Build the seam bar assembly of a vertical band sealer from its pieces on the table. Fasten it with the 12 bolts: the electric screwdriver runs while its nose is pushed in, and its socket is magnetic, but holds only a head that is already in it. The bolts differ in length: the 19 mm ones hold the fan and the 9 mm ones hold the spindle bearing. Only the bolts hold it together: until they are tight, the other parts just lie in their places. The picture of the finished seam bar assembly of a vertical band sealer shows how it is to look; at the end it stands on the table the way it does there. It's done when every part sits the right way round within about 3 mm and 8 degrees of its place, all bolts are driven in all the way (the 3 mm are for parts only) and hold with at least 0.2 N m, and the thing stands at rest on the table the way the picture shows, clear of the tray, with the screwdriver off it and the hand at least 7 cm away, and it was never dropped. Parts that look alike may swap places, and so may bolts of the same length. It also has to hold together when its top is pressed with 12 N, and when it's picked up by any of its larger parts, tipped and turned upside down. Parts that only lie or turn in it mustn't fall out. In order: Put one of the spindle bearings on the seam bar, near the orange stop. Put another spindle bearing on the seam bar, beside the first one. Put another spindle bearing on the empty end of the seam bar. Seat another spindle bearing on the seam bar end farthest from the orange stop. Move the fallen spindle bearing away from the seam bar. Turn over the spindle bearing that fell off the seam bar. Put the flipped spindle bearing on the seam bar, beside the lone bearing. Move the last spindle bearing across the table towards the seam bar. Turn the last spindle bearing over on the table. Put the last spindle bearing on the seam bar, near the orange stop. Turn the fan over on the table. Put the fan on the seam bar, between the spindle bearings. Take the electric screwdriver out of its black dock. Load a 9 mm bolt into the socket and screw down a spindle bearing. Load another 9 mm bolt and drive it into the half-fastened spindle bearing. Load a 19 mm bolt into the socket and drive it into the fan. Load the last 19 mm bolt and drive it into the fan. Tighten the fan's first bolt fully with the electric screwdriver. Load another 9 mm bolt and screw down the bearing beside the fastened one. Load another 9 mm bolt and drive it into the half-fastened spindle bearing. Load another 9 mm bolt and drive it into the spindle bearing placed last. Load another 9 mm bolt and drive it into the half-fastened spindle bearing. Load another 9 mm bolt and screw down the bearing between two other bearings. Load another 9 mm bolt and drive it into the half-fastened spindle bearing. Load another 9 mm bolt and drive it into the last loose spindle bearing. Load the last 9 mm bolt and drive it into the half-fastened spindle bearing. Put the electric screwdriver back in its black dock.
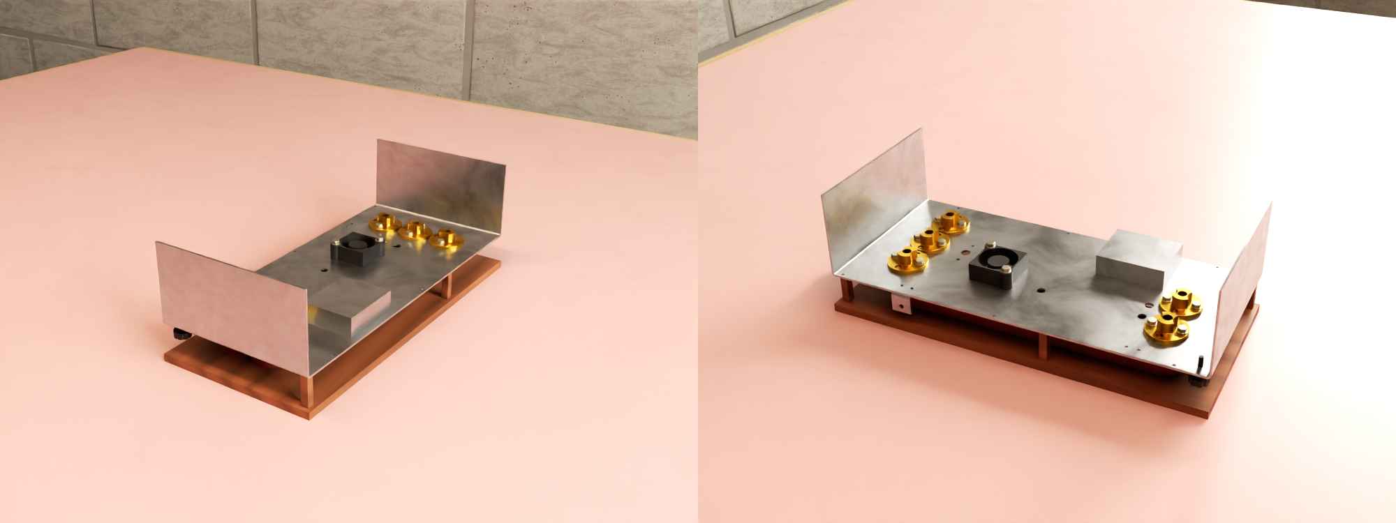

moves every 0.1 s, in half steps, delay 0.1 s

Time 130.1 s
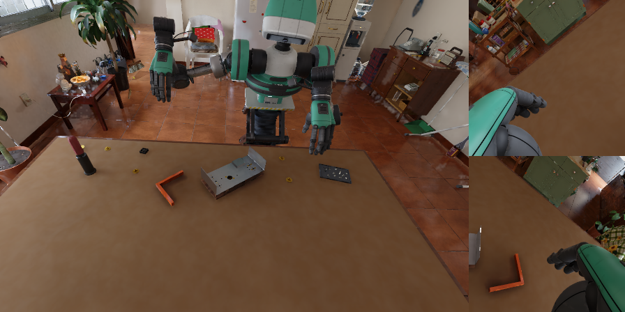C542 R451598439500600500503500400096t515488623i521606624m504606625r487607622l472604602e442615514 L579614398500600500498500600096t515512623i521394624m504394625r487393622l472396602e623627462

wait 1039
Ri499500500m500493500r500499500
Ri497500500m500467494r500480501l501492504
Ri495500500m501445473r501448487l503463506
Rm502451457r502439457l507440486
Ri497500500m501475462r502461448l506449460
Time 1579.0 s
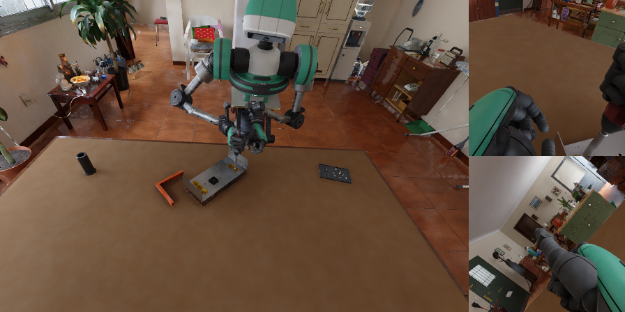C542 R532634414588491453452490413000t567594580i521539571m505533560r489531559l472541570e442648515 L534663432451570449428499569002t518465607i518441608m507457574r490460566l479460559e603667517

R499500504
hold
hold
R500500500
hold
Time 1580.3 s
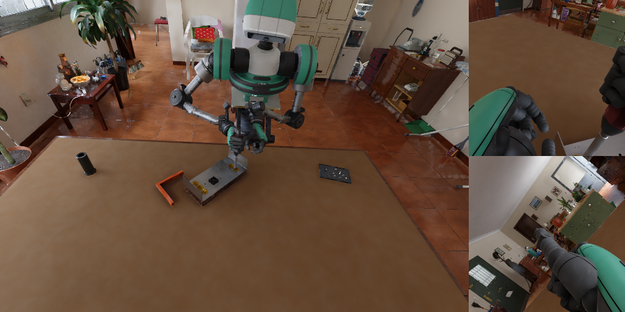C542 R532634415588491453452490413000t567594580i521539571m505533560r489531559l472541570e442648516 L534663432451570449428499569002t518465607i518441608m507457574r490460566l479460559e603667517

hold
hold
hold
hold
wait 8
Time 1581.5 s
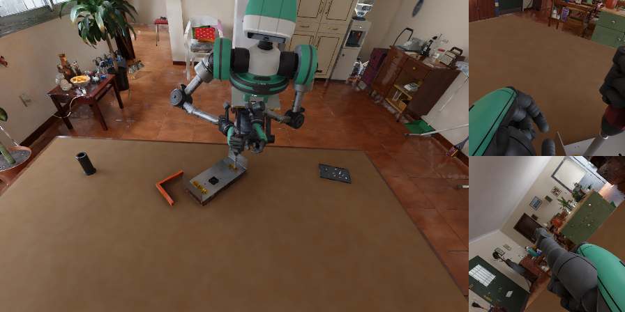C542 R532634415588491453452490413000t567594580i521539571m505533560r489531559l472541570e442648516 L534663432451570449428499569002t518465607i518441608m507457574r490460566l479460559e603667517

hold
hold
hold
hold
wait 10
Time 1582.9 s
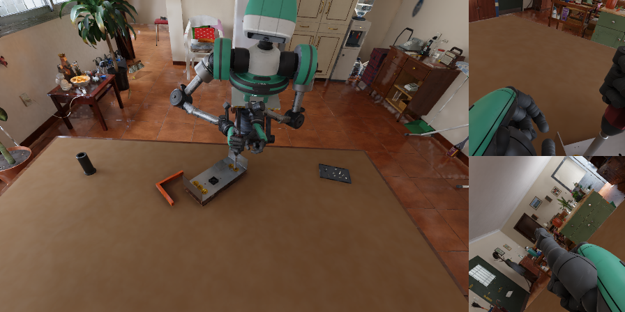C542 R532634415588491453452490413000t567594580i521539571m505533560r489531559l472541570e442648516 L534663432451570449428499569002t518465607i518441608m507457574r490460566l479460559e603667517

hold
Ri501500496
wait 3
Rl500500498
hold
hold
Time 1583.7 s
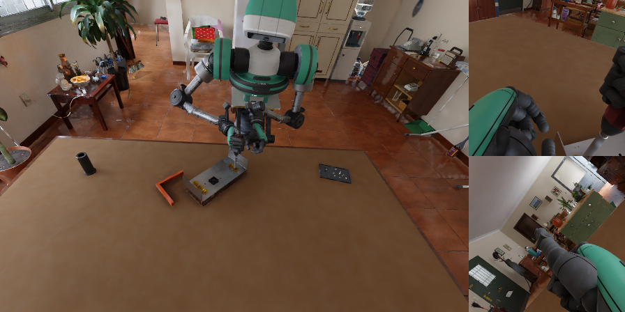C542 R532634415588491453452490413000t567594580i522538571m505533560r489531559l472540570e442648516 L534663432451570449428499569002t518465607i518441608m507457574r490460566l479460559e603667517

hold
hold
hold
hold
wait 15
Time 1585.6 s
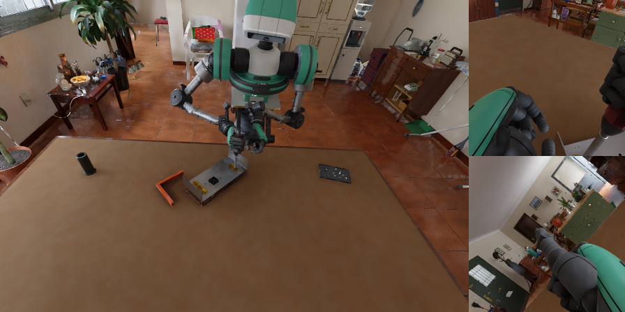C542 R532634415588491453452490413000t567594580i522538571m505533560r489531559l472540570e442648516 L534663432451570449428499569002t518465607i518441608m507457574r490460566l479460559e603667517

hold
hold
hold
hold
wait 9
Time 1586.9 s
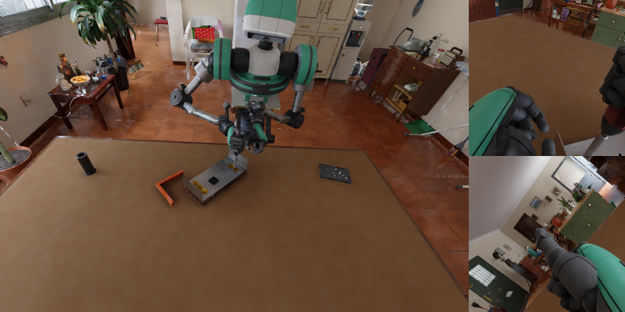C542 R532634415588491453452490413000t567594580i522538571m505533560r489531559l472540570e442648516 L534663432451570449428499569002t518465607i518441608m507457574r490460566l479460559e603667517

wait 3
R499500502
R499502502
R499504502
R500504500
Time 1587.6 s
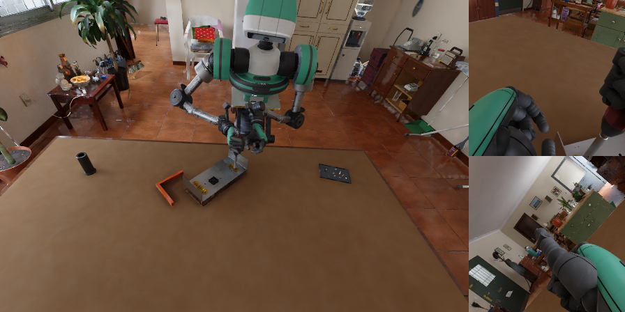C542 R532635415588491453453490413000t567594580i522538571m505533560r489531559l472540570e442648516 L534663432451570449428499569002t518465607i518441608m507457574r490460566l479460559e603667517

R500504500
R500504500
R500504500
R500504500
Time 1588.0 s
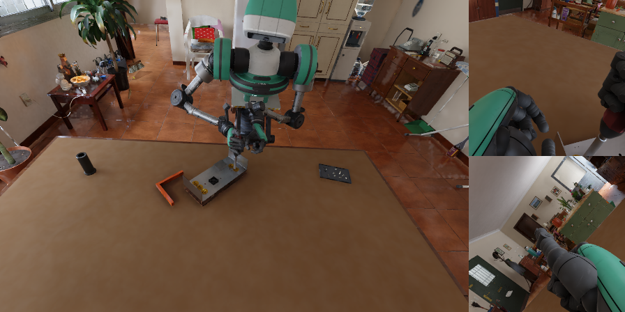C542 R532636415588491453453490413000t567594580i522538571m505533560r489531559l472540570e442649517 L534663432451570449428499569002t518465607i518441608m507457574r490460566l479460559e603667517

hold
R500502500
hold
hold
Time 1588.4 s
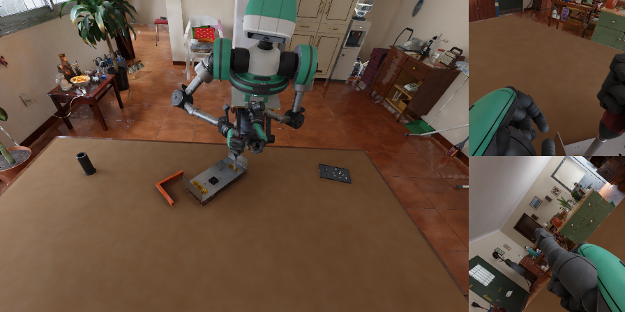C542 R532636415588491453452490413000t567594580i522538571m505533560r489531559l472540570e443649517 L534663432451570449428499569002t518465607i518441608m507457574r490460566l479460559e603667517

hold
R502500501
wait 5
R500500500
R500504500
R503508499
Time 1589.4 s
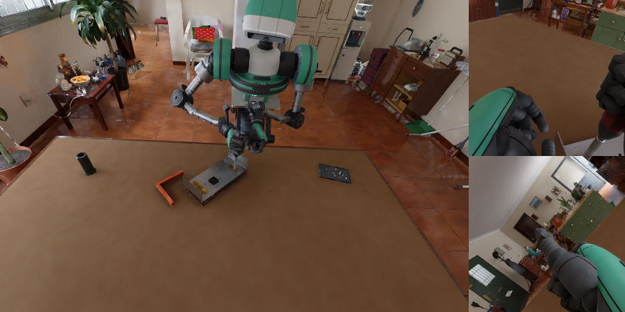C542 R532637415588491453453490413000t567594580i522538571m505533560r489531559l472540570e443649517 L534663432451570449428499569002t518465607i518441608m507457574r490460566l479460559e603667517

R504508501
R504508501l500500498
R503510499
R503512499
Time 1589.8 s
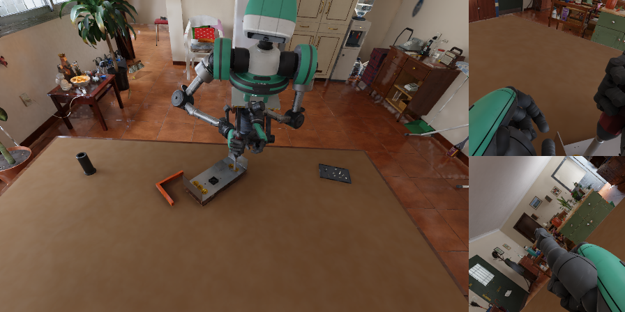C542 R533638415588492453453490413000t567594580i522538571m505533560r489531559l472540570e443650517 L534662432451570449428499569002t518465607i518441608m507457574r490460566l479460559e603667517

R503512499
hold
hold
hold
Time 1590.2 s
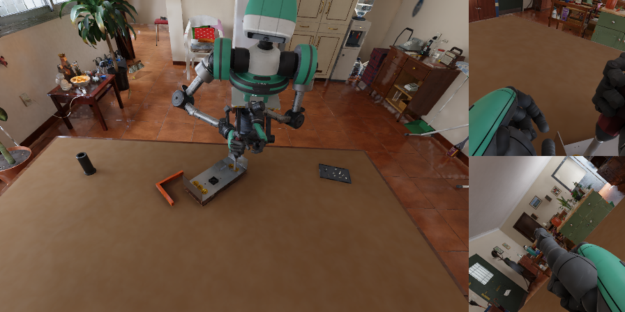C542 R533639415588493453453489413000t567594580i522538571m505533560r489531559l472540570e444650517 L534662432451570449428499569002t518465607i518441608m507457574r490460566l479460559e603667517

hold
hold
R500508500
hold
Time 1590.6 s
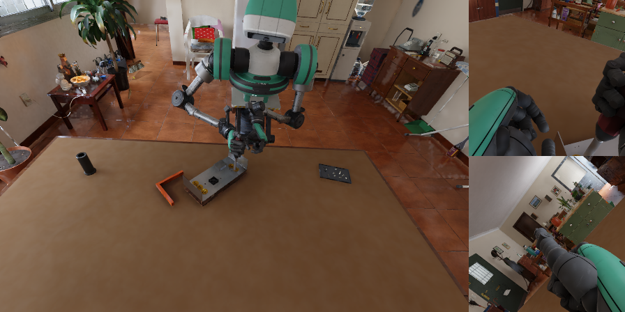C542 R533639415588493453453489413000t567594580i522538571m505533560r489531559l472540570e443650517 L534662432451570449428499569002t518465607i518441608m507457574r490460566l479460559e603667517

R499508497
hold
hold
hold
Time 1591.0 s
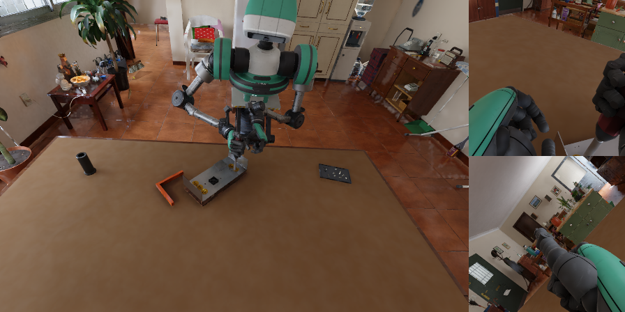C542 R533639414588493453453489413000t567594580i522538571m505533560r489531559l472540570e444650517 L534662432451570449428499569002t518465607i518441608m507457574r490460566l479460559e603667517

hold
hold
hold
R500508500
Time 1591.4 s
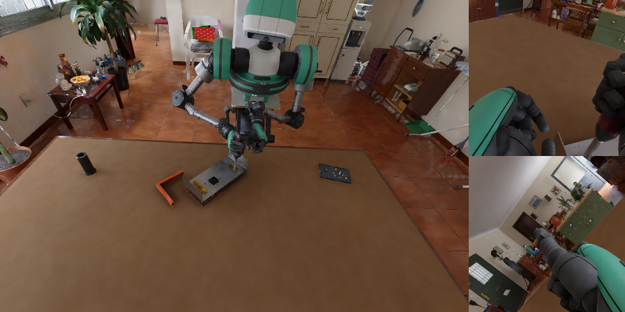C542 R533639414588493453453490413000t567594580i522538571m505533560r489531559l472540570e444650517 L534662432451570449428499569002t518465607i518441608m507457574r490460566l479460559e603667517

hold
hold
hold
R501508498
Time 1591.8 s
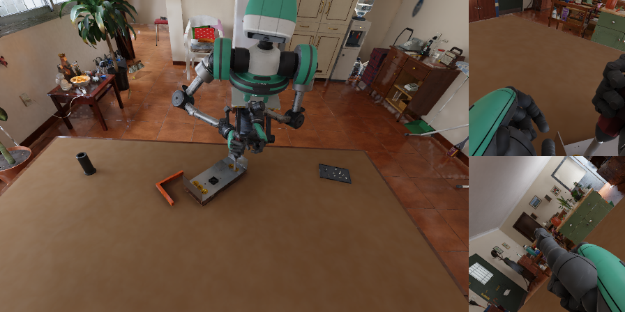C542 R533639414588493453453489413000t567594580i522538571m505533560r489531559l472540570e444650517 L534662432451570449428499569002t518465607i518441608m507457574r490460566l479460559e603667517

hold
hold
R500508500
hold
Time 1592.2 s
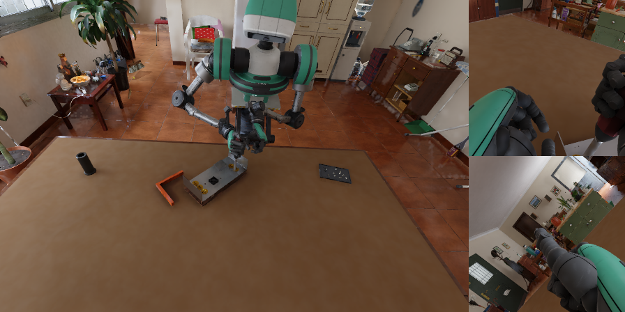C542 R533639414588493453453489413000t567594580i522538571m505533560r489531559l472540570e444650517 L534662432451570449428499569002t518465607i518441608m507457574r490460566l479460559e603667517

hold
hold
hold
hold
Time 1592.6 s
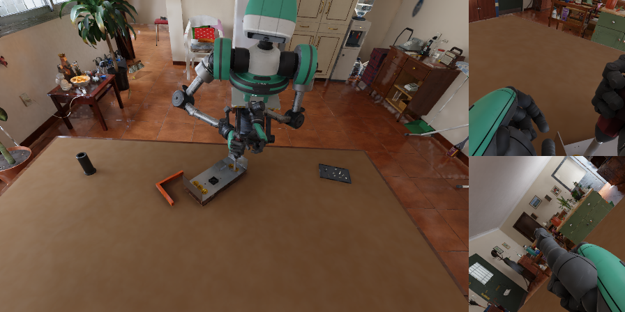C542 R533639415588493453453489413000t567594580i522538571m505532560r489531559l472540570e444650518 L534662432451570449428499569002t518465607i518441608m507457574r490460566l479460559e603667517

R501508498
hold
hold
hold
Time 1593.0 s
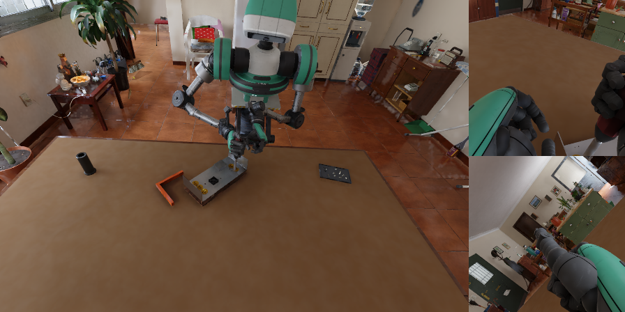C542 R533639414588493453453489413000t567594580i522538571m505532560r489531559l472540570e444650518 L534662432451570449428499569002t518465607i518441608m507457574r490460566l479460559e603667517

hold
hold
hold
hold
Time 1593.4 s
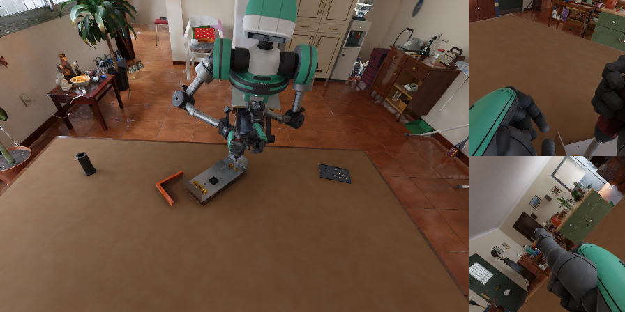C542 R533640414588493453453489413000t567594580i522538571m505532560r489531559l472540570e444650518 L534662432451570449428499569002t518465607i518441608m507457574r490460566l479460559e603667517

hold
Rr500501497l500500498
R498508499501502496500i500501496r500502497
hold
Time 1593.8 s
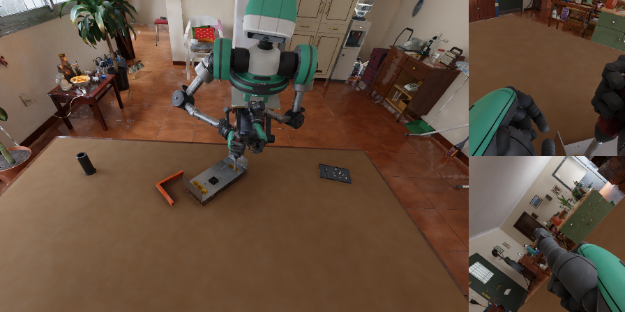C542 R533640415588493454453489412000t567594580i522538571m505532559r489531559l472540570e444650518 L534662432451570449428499569002t518465607i518441608m507457574r490460566l479460559e603667517

hold
hold
hold
hold
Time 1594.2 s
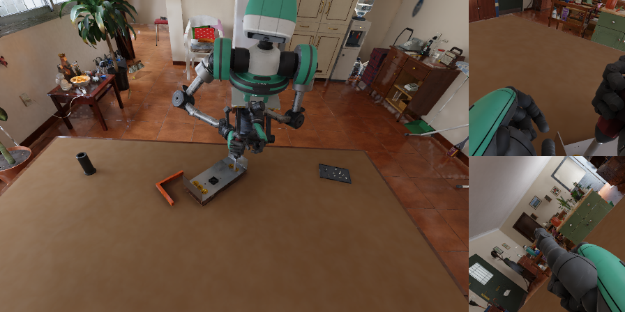C542 R533640414588493453452489413000t567593580i522538571m505532559r489531559l472540570e444650518 L534662432451570449428499569002t518465607i518441608m507457574r490460566l479460559e603667517

R501506498
R500500500
R499494502
R497490501
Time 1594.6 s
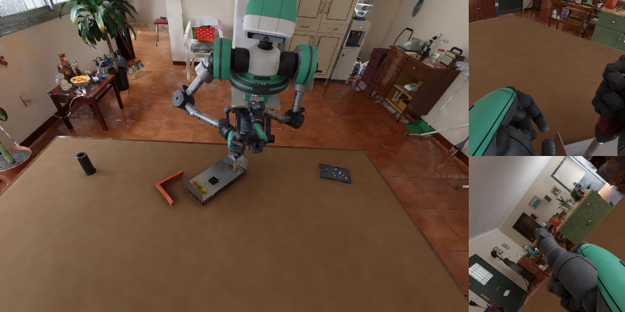C542 R533639414588493453452490413000t567593580i522538571m505532559r489531559l472540570e444650518 L534662432451570449428499569002t518465607i518441608m507457574r490460566l479460559e603667517

R497486501
R497478501
R499472502
R499482502
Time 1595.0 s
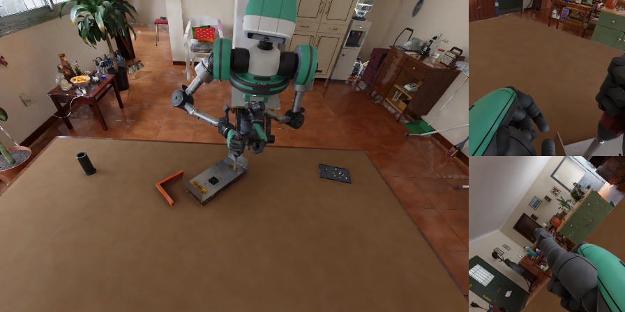C542 R532636414588491453452490413000t567594580i522538571m505532559r489531559l472540570e443649517 L534663432451570449428499569002t518465607i518441608m507457574r490460566l479460559e603667516

hold
L500500500
hold
hold
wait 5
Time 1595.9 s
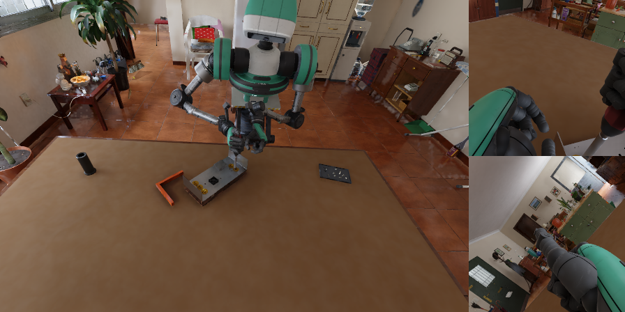C542 R532634415588491453452490413000t567594580i522538571m505532559r489531559l472540570e442648516 L534662432451570449428499569002t518465607i518441608m507457574r490460566l479460559e603667516

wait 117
L504500501498504499500
R500490500 L523502501491516499500
R502482501 L545504501484528502500
R502474501 L558506500479534503500
R502474501 L559504498478534504500
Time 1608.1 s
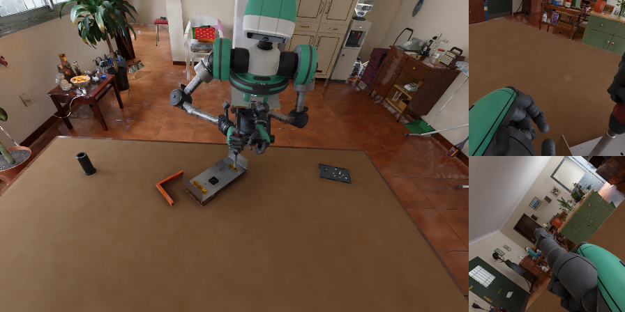C542 R532633414588491453452491413000t567594580i522538571m505532559r489531559l472540570e441647515 L538663432446568450435503576002t518465607i518441608m507457574r490460566l479460559e612667518

R502472501 L557504497479536503500
R502474501 L556502499479536503500
R500472500 L556502499480536501500
R503472499 L556502499478534500500
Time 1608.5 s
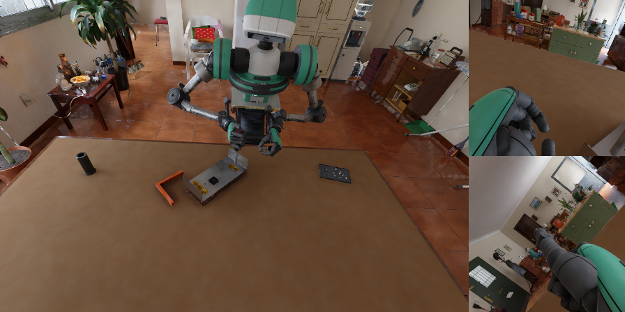C542 R532628415588491453452491413000t567594580i522538571m505532559r489531559l472540570e439645513 L549663432433560456455515588002t518465607i518441608m507457574r490460566l479460559e638658522

R509474501 L560502497478534497500
R515476503 L562504498476534496500e583416505
R522476503 L560502497476534493500e571416502
R527478503501502503500 L560502497476532493500e550432507
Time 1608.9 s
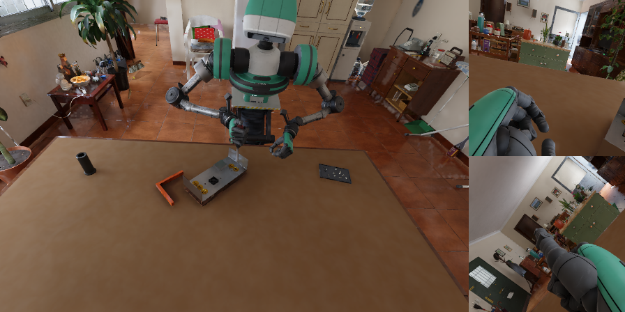C542 R534623415588491453452490413000t567594580i522538571m505532559r489531559l472540570e438643509 L560664431425555464477529593002t518465607i518441608m507457574r490460566l479460559e657643524

R531480504 L558500495477534495500
R533480505 L556506499478534493500
R534478506500502500500 L558506500479532488500
R534478506 L559508501478532486500
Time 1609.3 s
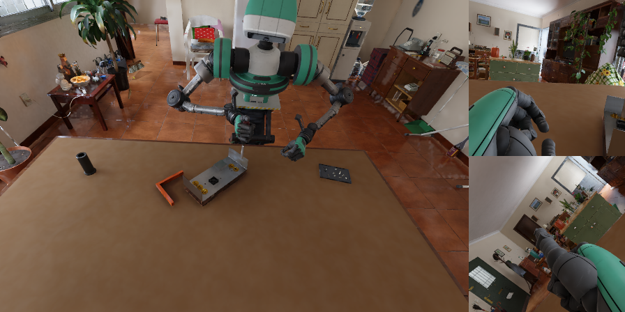C542 R540619415587492452451490413000t567594580i522538571m505532559r489531559l472540570e442644504 L572664431420554473500545589002t518465607i518441608m507457574r490460566l479460559e663634529

R534478506 L560506499478532486500
R536478504499502502500 L560506499478532486500e492512504
R536480504 L559506498478530486500
R536482504 L558506495477530485500
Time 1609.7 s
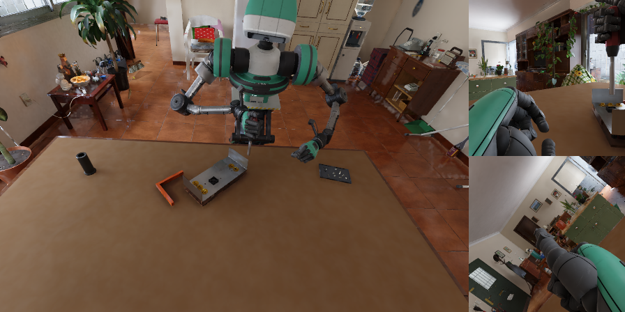C542 R547614416587491451450490414000t567594580i522538571m505532559r489531559l472540570e447647499 L584666431421559482524556579002t518465607i518441608m507457574r490460566l479460559e661638534

R536480504 L557506497481532482500
R536480507500502500500 L559506498482532481500e510486466
R536480507 L559508498483530479500
R536482504501502503500 L559510498484530477500
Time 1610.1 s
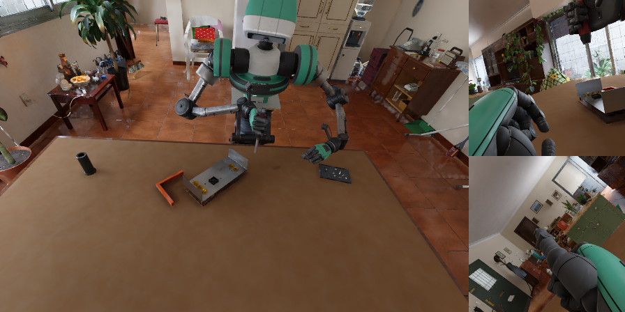C542 R554611417586491450449490414000t567594580i522538571m505532559r489531559l472540570e454650494 L596668431426566489546562563002t518465607i518441608m507457574r490460566l479460559e661637529

R537482503501502503500 L560510497484530477500
R538484504 L559508494484530477500
R537484505500502500500 L557510497485530476500
R537484505 L555512500488530475500
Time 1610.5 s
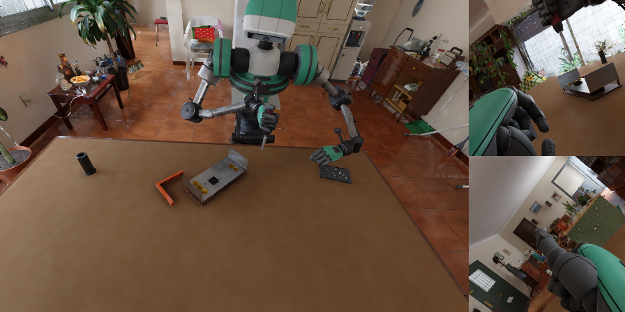C542 R561608418586492449448489415000t567594580i522538571m505532559r489531559l472540570e462652489 L609670430435576495567560544002t518465607i518441608m507457574r490460566l479460559e663635522

R537484505 L555512500489530473500
R537486505499502502500 L553514499492530473500
R537488505 L552514501492530473500
R536488504 L552514501492530473500
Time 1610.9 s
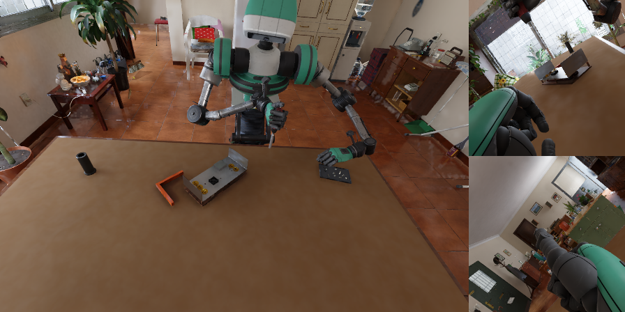C542 R569605419585491448448489416000t567594580i522538571m505532559r489531559l472540570e471653486 L620673431449586501584549523002t518465607i518441608m507457574r490460566l479460559e663632515

R537488505502502501500 L552512498492532473500e499482461
R537488505 L550512497494532472500
R538488504 L549512499497530472500e498478460
R539488502499502502500 L548514500499530473500
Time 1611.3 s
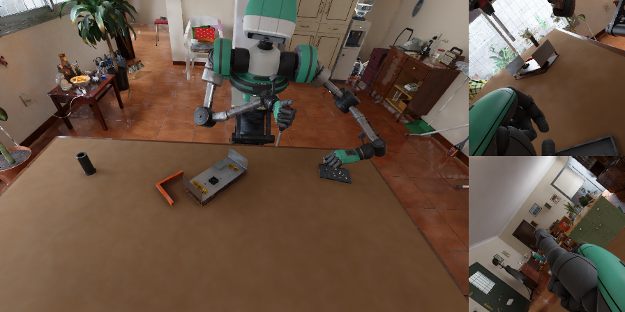C542 R576603420584491447446489416000t567594580i522538571m505532559r489531559l472540570e479653483 L631676431466594505594534501002t518465607i518441608m507457574r490460566l479460559e663630507

R538488504 L549514502500530471500
R536490504 L548516500502530472500
R531490504 L549514499502530472500
R527490503 L544514498502530472500
